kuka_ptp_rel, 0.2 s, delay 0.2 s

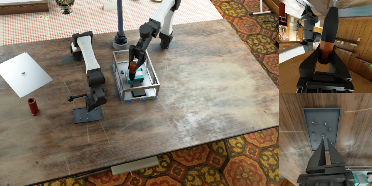R joints 5 39 72 69 92 -93, 501 -311 795, 0 -3 -100, -99 -13 1, 12. L joints 45 4 106 0 93 1, 421 -51 980, 70 -63 -34, 67 74 0, 34. Camera 1401 -410 2071, -58 25 -78, 29 95 9

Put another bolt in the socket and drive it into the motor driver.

R: PTP_REL {A1 0.00, A2 0.25, A3 -0.42, A4 0.02, A5 0.00, A6 0.00}
L: GRIP(23.8)
